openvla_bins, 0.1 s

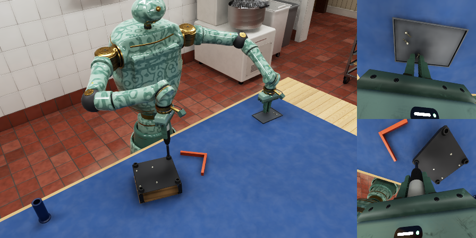R -51 62 1271, 5 81 58, -31 57 -76, 30. L 511 -52 1727, 4 81 58, -91 27 -31, 11. Base. Camera 1008, -5 -81 -59

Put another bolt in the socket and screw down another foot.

128 128 128 128 128 128 0 128 128 128 128 128 128 0 128 128 128
